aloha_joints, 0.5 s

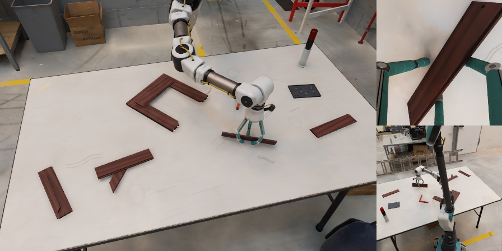R joints 85 69 -66 52 -104 92 -121, 594 -655 775, 1 -6 -100, 20 -98 6, 38, tips 0 -26 199, 21 12 199, -22 12 199. Torso joints 206. Base. Camera 635 -1492 1783, -24 61 -76, 93 38 1
[1.480, 1.203, -1.144, 0.906, -1.809, 1.600, -2.105, 0.22, 0.000, -0.026, 0.199, 0.021, 0.012, 0.199, -0.022, 0.012, 0.199, 0.206, 0.000, 0.000, 0.000]

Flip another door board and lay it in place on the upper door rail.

[1.459, 1.297, -1.196, 1.327, -2.024, 1.548, -1.771, 0.00, 0.000, -0.010, 0.195, 0.003, 0.001, 0.192, -0.003, 0.001, 0.192, 0.206, 0.000, 0.000, 0.000]
